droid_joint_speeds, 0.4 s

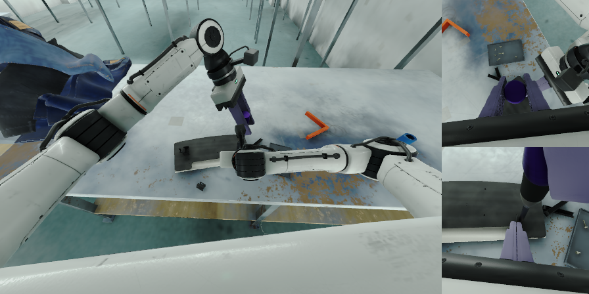R joints 56 32 -87 123 21 -93 93, 451 -98 34, 59 -3 -80, -9 -100 -2, 0. L joints 73 -2 -57 66 83 -94 -53, 466 -132 183, -20 -45 -87, -91 42 -1, 37. Torso joints 329. Base. Head -6 54. Camera 143 -8 528, 59 -6 -81, -10 -99 0

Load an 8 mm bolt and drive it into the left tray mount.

[0.00, 0.00, 0.00, 0.00, 0.00, 0.00, 0.00, 1.00, -0.02, 0.02, 0.01, 0.00, 0.01, 0.00, -0.02, 0.79, 0.000, 0.000, 0.000, 0.000, 0.00, 0.00]
